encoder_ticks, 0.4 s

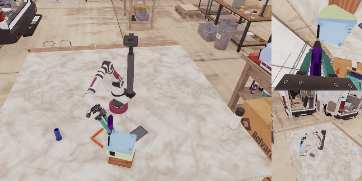R joints -15 27 83 36 73 -138, 441 301 322, 7 78 -62, -95 -15 -29, 30. Camera 1042 869 1292, -65 -43 -63, -57 82 3
1883,2358,2996,2462,2878,482,30

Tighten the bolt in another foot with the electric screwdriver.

1885,2300,3107,2550,2805,380,0
